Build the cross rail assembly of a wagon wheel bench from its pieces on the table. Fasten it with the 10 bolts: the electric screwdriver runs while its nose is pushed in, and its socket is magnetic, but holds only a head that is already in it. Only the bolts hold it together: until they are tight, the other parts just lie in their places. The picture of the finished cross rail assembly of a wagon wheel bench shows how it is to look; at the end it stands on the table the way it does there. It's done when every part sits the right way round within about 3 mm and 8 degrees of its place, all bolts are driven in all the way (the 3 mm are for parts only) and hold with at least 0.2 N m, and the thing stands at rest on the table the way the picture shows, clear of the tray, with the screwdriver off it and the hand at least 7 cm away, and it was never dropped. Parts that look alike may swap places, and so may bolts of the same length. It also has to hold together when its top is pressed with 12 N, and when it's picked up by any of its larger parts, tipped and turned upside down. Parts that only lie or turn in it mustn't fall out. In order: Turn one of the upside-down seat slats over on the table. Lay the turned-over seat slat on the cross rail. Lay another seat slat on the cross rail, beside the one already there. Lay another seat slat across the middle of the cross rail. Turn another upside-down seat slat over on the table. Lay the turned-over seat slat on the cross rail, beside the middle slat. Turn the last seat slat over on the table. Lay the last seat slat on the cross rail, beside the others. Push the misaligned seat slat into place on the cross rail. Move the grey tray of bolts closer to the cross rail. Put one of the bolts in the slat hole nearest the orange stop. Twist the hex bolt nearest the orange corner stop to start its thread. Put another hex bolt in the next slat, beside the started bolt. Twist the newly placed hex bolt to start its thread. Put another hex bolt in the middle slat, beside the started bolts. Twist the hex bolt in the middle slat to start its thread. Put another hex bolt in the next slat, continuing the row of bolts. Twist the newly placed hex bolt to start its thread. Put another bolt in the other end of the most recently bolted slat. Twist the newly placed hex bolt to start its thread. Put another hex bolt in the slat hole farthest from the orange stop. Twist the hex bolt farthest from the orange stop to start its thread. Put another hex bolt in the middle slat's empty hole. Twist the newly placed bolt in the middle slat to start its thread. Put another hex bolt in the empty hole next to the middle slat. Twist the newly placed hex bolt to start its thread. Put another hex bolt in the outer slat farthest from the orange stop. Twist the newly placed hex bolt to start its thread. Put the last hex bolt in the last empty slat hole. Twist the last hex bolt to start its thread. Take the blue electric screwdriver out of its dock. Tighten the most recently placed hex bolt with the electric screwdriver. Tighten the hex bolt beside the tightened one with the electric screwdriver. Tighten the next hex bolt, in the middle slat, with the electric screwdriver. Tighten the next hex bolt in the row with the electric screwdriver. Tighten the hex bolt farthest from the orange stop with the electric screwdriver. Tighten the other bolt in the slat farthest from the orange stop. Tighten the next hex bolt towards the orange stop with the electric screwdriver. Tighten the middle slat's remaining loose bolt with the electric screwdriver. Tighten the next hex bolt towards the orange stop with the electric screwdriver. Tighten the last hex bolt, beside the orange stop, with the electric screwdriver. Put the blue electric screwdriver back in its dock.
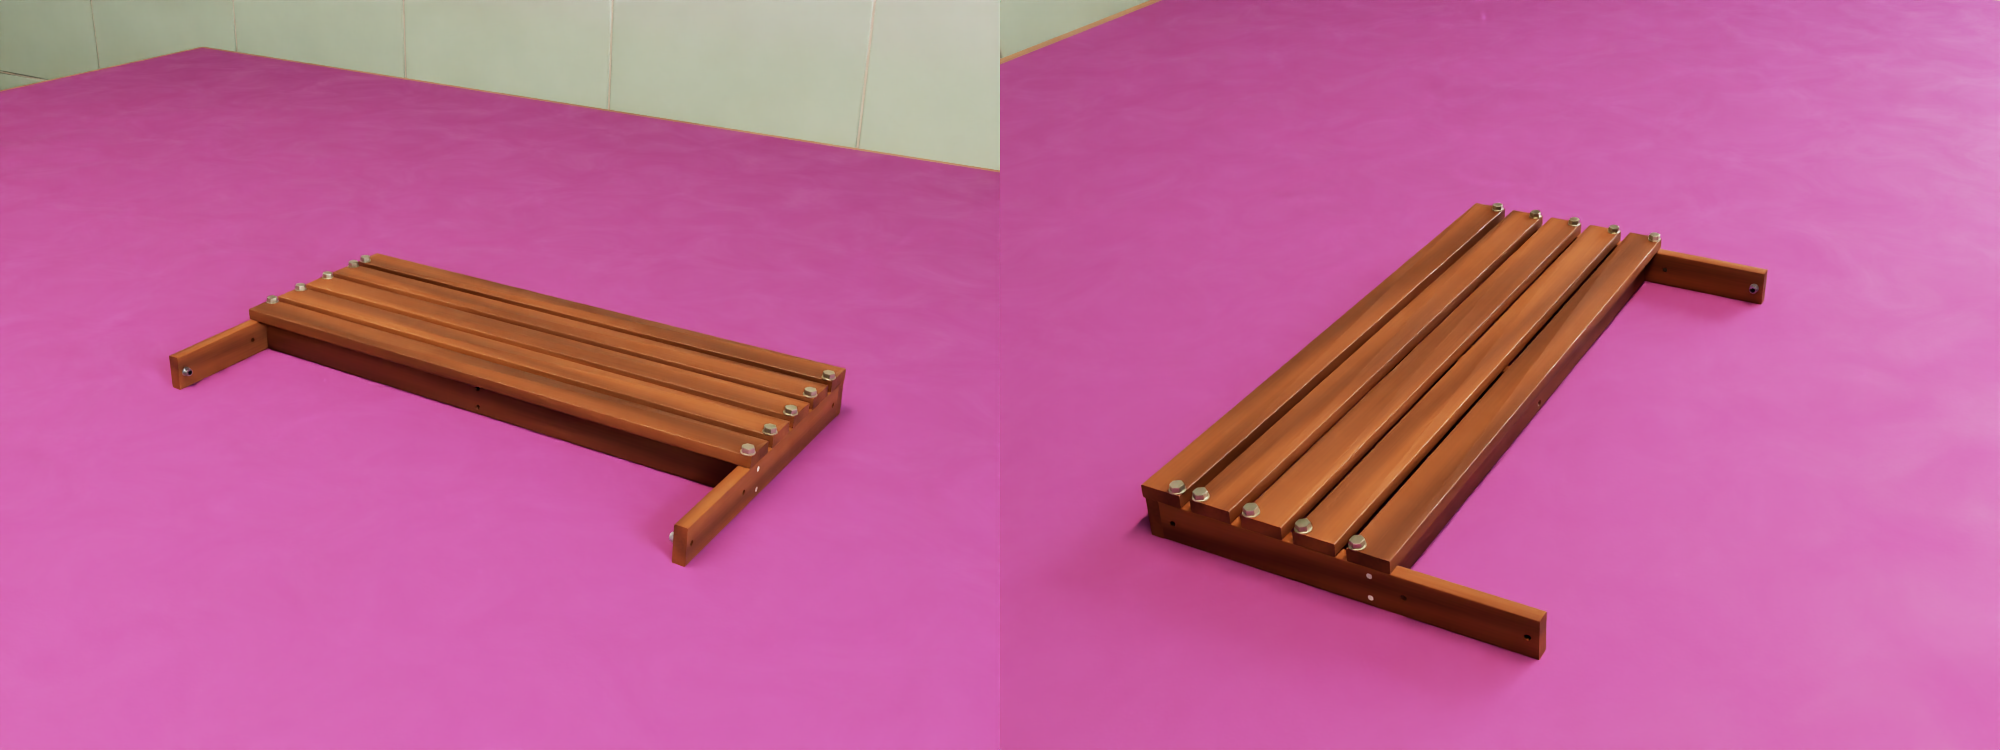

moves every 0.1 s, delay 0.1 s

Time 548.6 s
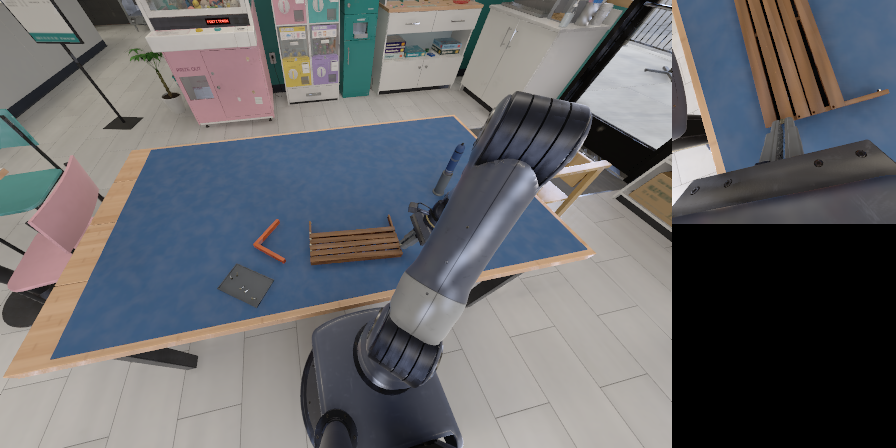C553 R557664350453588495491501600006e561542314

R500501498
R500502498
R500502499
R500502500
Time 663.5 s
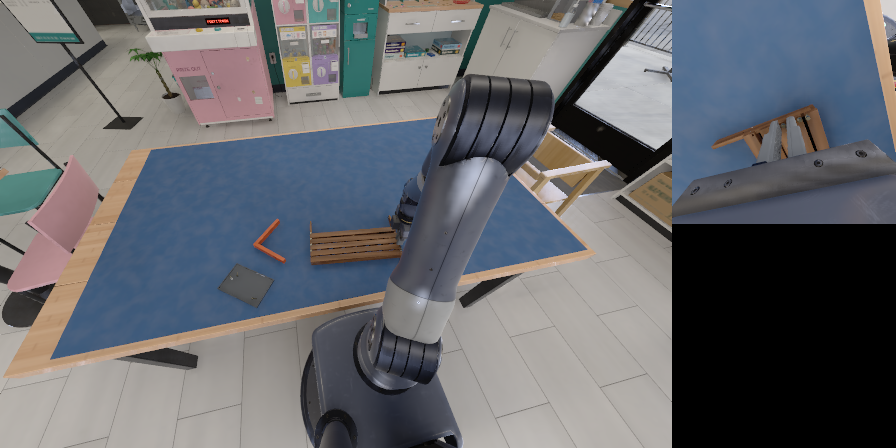C553 R556665355500600500521500402011e544535311

R500500499500446500500
R500500499500445500500
R500500500500445500500
R500500500500446499500
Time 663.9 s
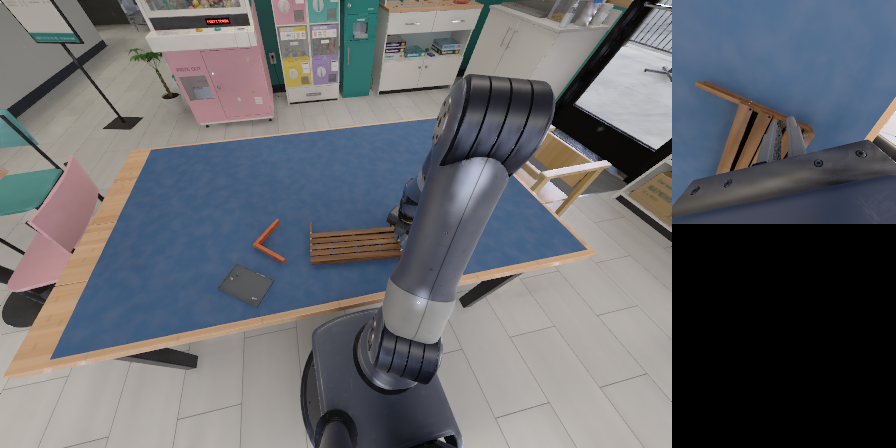C553 R556665355500600500587500450011e544535311

R501499500500446499500
R500499500500445500500
R500500500500446500500
R500500499500446500500
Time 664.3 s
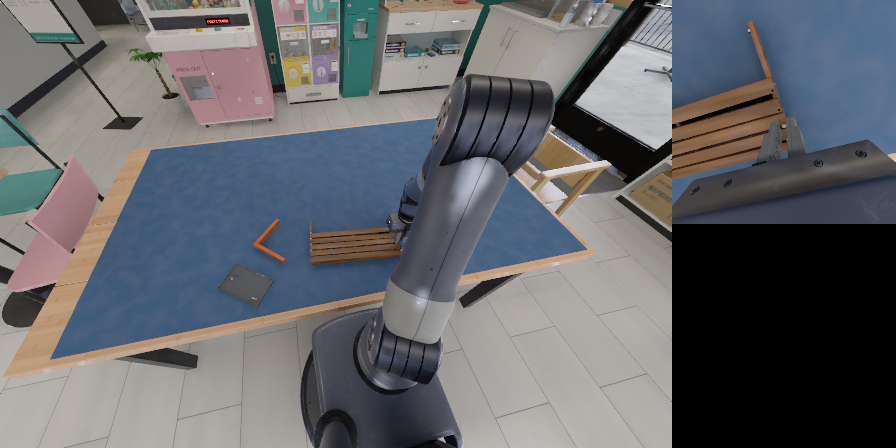C553 R556665356500600500596500530011e544535311

R500500499500447499500
R500499500500455499500
R500499500500466500500
R500500500500481500500
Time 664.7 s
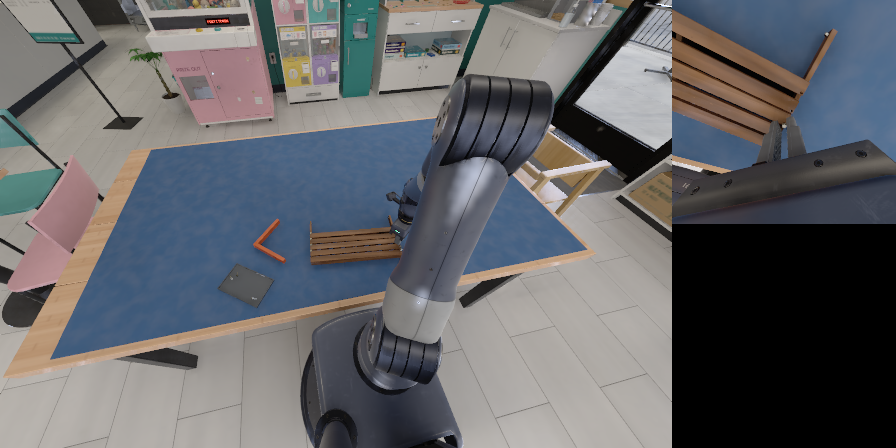C553 R556665356500600500556500583011e544535311

R500500499500494500500
hold
R500500500500500500496
R500500500
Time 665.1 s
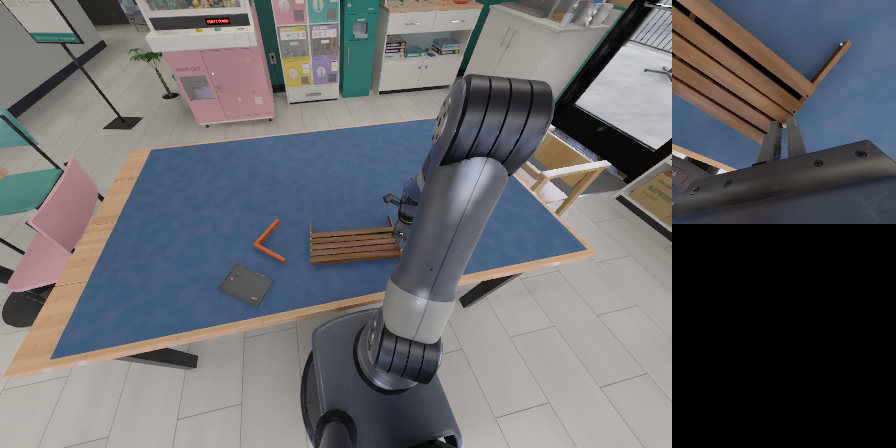C553 R556665355500600500551500586008e544535311

R500500500500500500497
hold
hold
R500500499500501500497
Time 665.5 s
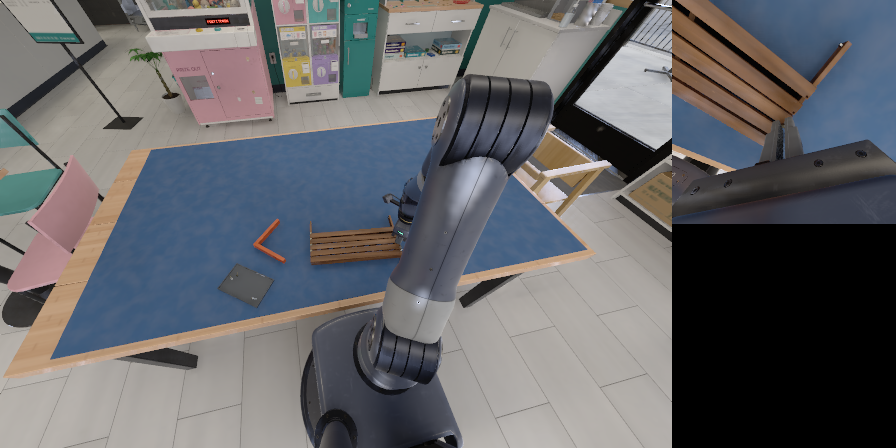C553 R556665356500600500551500586006e544535311

R500501499500502500500
R500501499500512500500
R500501499500525500500
R500501499500539500500
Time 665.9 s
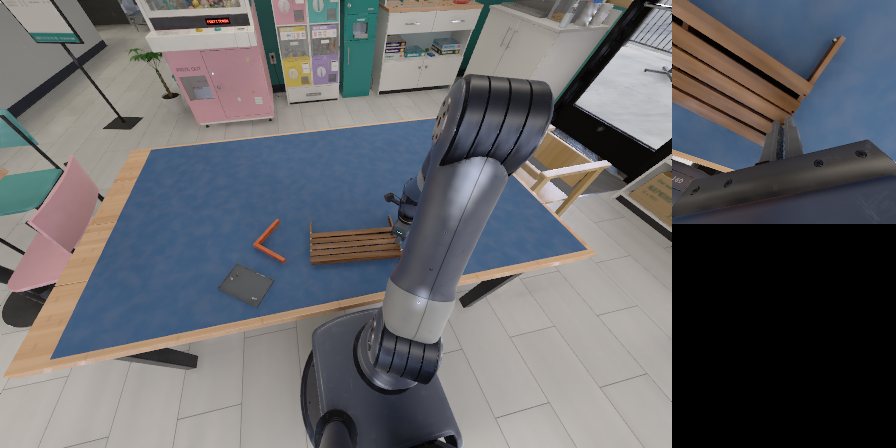C553 R556665356500600500566500575006e544535311

R500501499500549501500
R500501499500552501500
R500501499500554501500
R500501499500555500500
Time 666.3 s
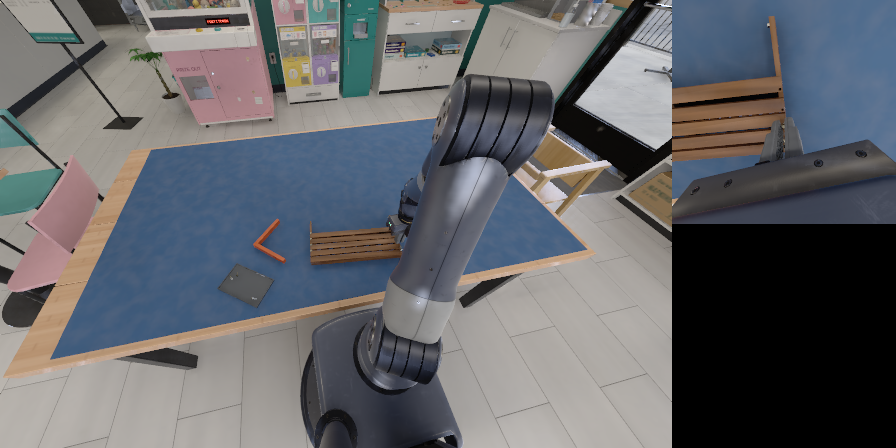C553 R556665356500600500600500509006e544535311

R500501499500555500500
R500501499500554501500
R501501499500554501500
R500501499499555501500
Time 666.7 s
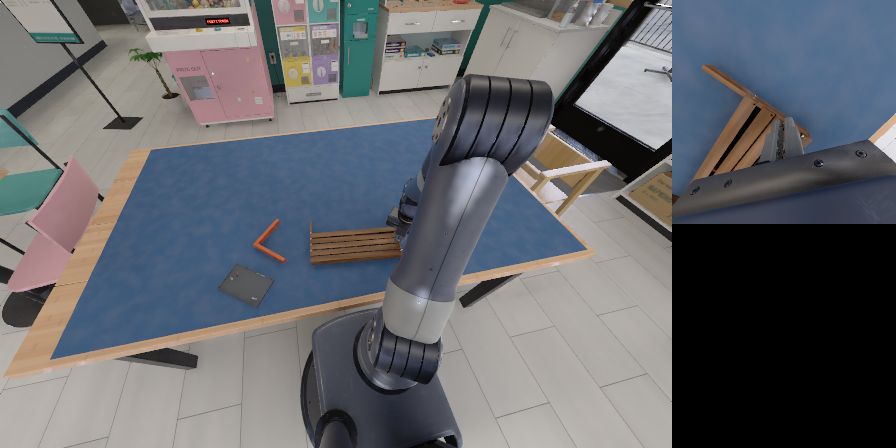C553 R556665356500600500574500433006e544535311

R500501499500555500500
R500501499500555500500
R500501499500554501500
R500501499500554501500
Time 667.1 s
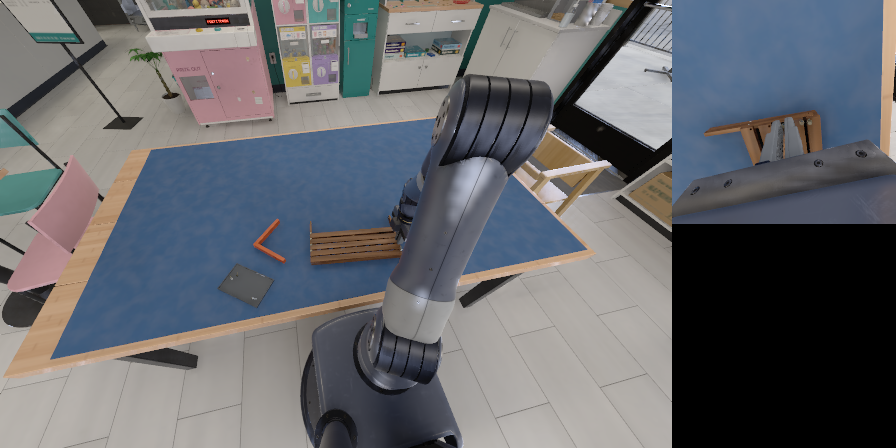C553 R556665356500600500502500400006e544535311

R500501499500553500500
R500501499500545500500
R500501499500534501500
R500501499500520501500
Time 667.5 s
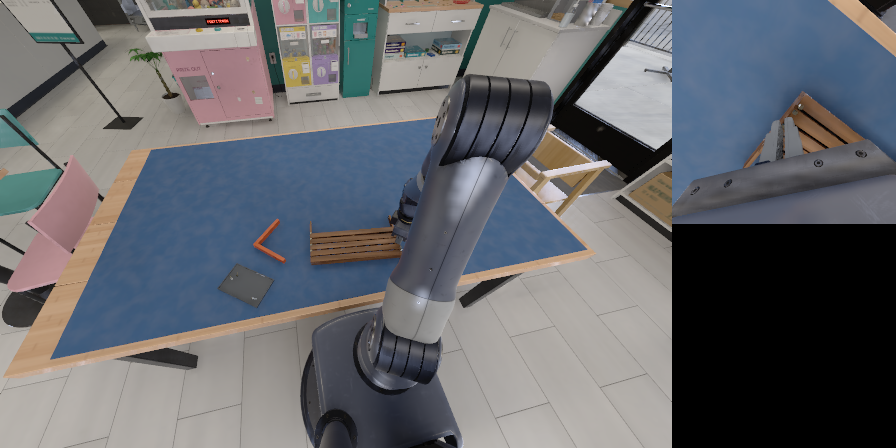C553 R556665356500600500439500420006e544535311

hold
hold
hold
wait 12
R500500499
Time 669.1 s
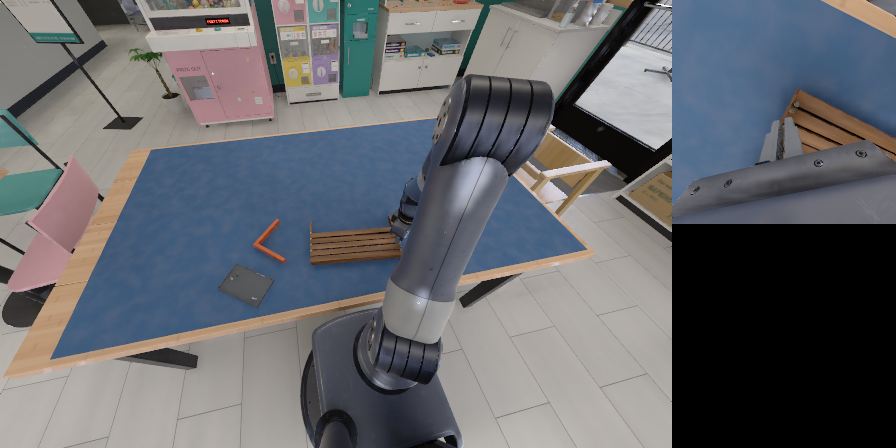C553 R556665356500600500435500424006e544535311

R500498499
R500497499
hold
hold
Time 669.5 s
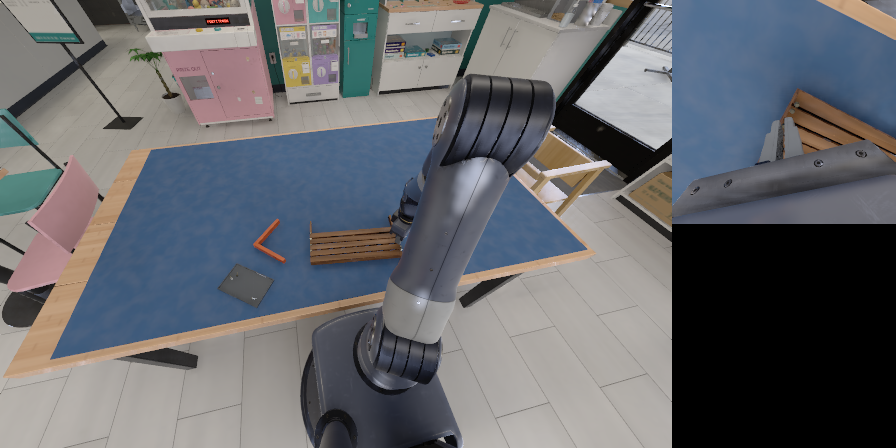C553 R555664355500600500435500424006e544535310

hold
hold
hold
hold
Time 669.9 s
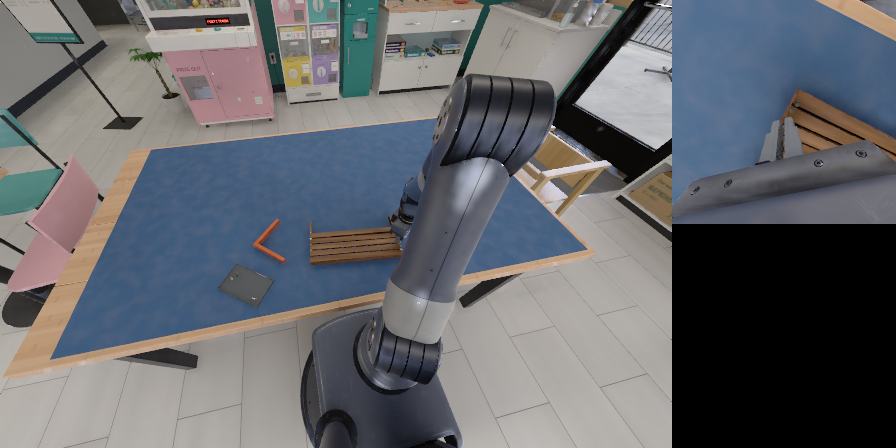C553 R556664355500600500435500424006e544535310

hold
hold
hold
hold
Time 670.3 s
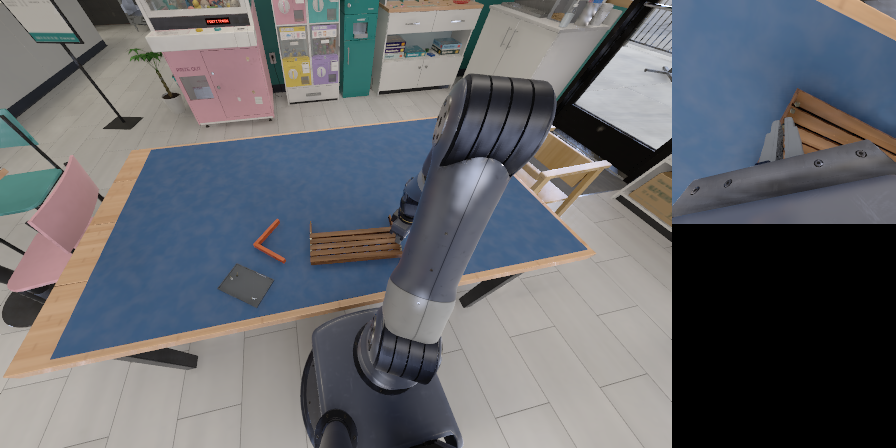C553 R556664355500600500435500424006e544535310

hold
hold
hold
hold
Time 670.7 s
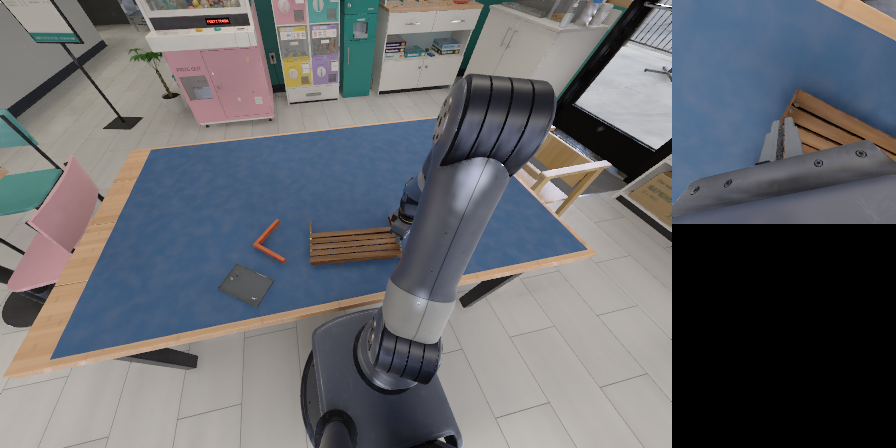C553 R556664355500600500435500424006e544535310

hold
hold
hold
hold
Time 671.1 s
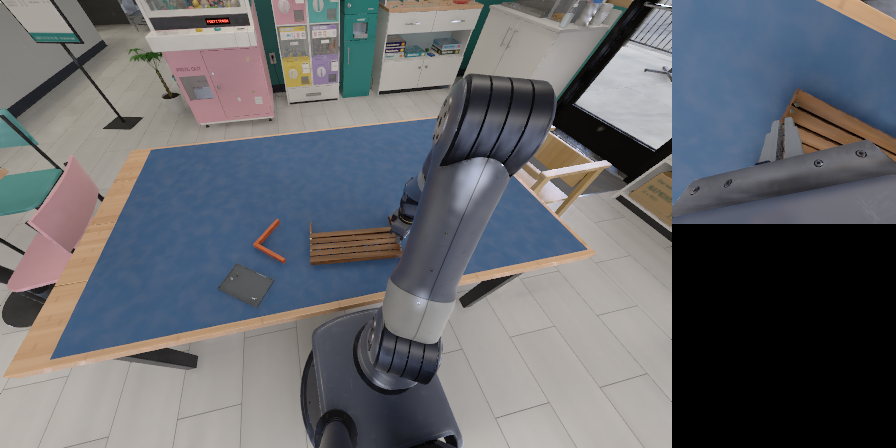C553 R556664355500600500435500424006e544535310

hold
hold
hold
hold
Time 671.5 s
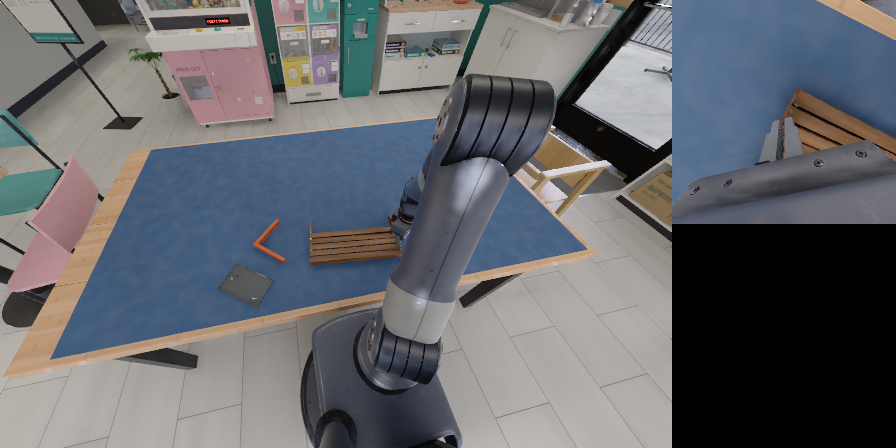C553 R556664355500600500435500424006e544535310

hold
hold
hold
hold
